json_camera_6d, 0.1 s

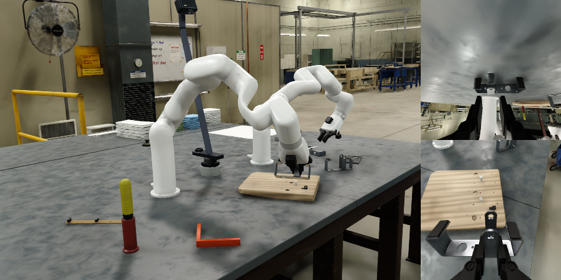R 319 101 1434, 29 64 71, 92 3 -40, 18. L 669 -13 2303, -60 78 -17, 48 19 -86, 29. Camera 538, -4 -98 -19
{"right": {"position": [0.319, 0.101, 1.434], "rotation": [0.276, -0.766, 0.580, 0.916, 0.028, -0.399], "gripper": 0.018}, "left": {"position": [0.669, -0.013, 2.303], "rotation": [0.638, 0.595, 0.489, 0.483, 0.185, -0.856], "gripper": 0.029}}

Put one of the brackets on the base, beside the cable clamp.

{"right": {"position": [0.322, 0.119, 1.437], "rotation": [0.187, -0.905, 0.382, 0.926, 0.033, -0.376], "gripper": 0.000}, "left": {"position": [0.669, -0.013, 2.304], "rotation": [0.638, 0.594, 0.489, 0.484, 0.185, -0.855], "gripper": 0.029}}
